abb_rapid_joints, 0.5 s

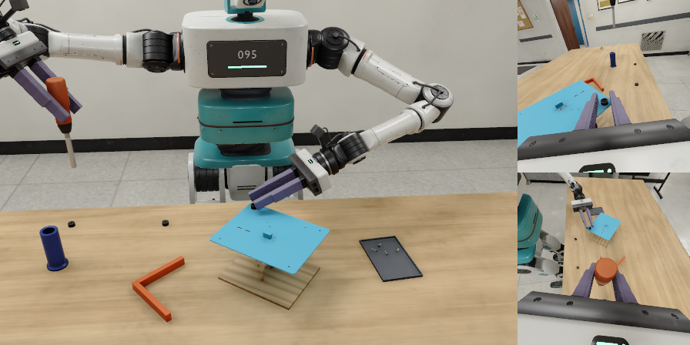R joints 126 77 -99 81 -48 99 122, 433 -378 1134, 17 62 -77, 97 -26 0, 37. L joints 53 57 -77 119 -74 20 -46, 419 5 894, 23 -90 -36, -97 -25 0, 28. Torso joints 320. Base. Camera 1356 -65 1503, -87 7 -50, 8 100 0
T_ROB_R: MoveAbsJ [126.0,77.3,-98.6,81.5,-48.2,99.2,122.0], vmax, fine, tool0;
T_ROB_R: g_MoveTo 37.1;
T_ROB_L: MoveAbsJ [52.5,56.6,-77.4,118.5,-74.4,19.6,-46.0], vmax, fine, tool0;
T_ROB_L: g_MoveTo 27.6;
Set_torso [319.9];
Set_base [0.0,0.0,0.0];

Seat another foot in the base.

T_ROB_R: MoveAbsJ [126.0,77.2,-98.6,81.4,-48.2,99.3,122.1], vmax, fine, tool0;
T_ROB_R: g_MoveTo 27.8;
T_ROB_L: MoveAbsJ [69.8,53.1,-87.0,131.2,-105.2,40.4,-6.0], vmax, fine, tool0;
T_ROB_L: g_MoveTo 31.6;
